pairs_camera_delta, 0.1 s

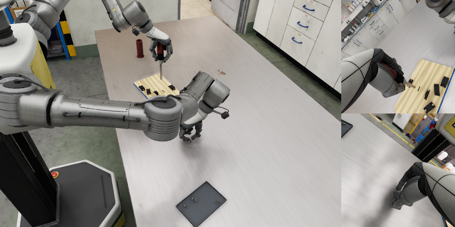R 82 107 1047, 1 76 65, -96 20 -22, 0, tips 18 39 122, 19 63 124, 7 47 80, -11 44 71. L -45 -255 1160, -4 72 69, -100 0 -6, 19, tips 15 -30 134, 26 -66 135, 7 -66 135, -11 -47 60. Base. Camera 794, 0 -74 -67

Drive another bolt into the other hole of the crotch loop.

R: position x=+0 y=+6 z=+2 rotation rx=+0.0 ry=+0.0 rz=-0.1 grip=+1 thumb thumb_x=+0 thumb_y=+0 thumb_z=+0 index index_x=+0 index_y=-1 index_z=+0 middle middle_x=+0 middle_y=+0 middle_z=+0 ring ring_x=+0 ring_y=+0 ring_z=-1 | L: position x=+0 y=-1 z=-1 rotation rx=-0.1 ry=+0.2 rz=+0.0 grip=-15 thumb thumb_x=-1 thumb_y=-31 thumb_z=-12 index index_x=-3 index_y=+14 index_z=-6 middle middle_x=-1 middle_y=+13 middle_z=-6 ring ring_x=+0 ring_y=+0 ring_z=+0
